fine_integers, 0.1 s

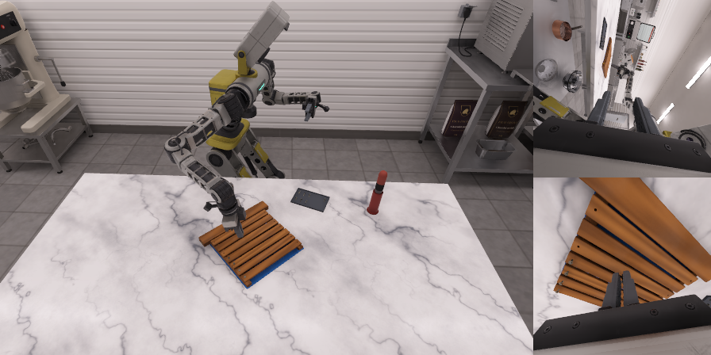R 242 -638 64, 22 4 -97, -27 96 -2, 6. L 309 142 140, 0 -100 1, 0 1 100, 40. Base. Camera 585 -1324 987, -25 72 -65, 95 31 -1
24224,-63814,6421,-3959,28875,91,613,30939,14196,13986,15616,-34,8,4030,0,0,0

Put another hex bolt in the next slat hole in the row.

21661,-67904,6666,-1674,27500,17,0,30942,14185,13975,15618,-31,7,4030,-1,1,-5
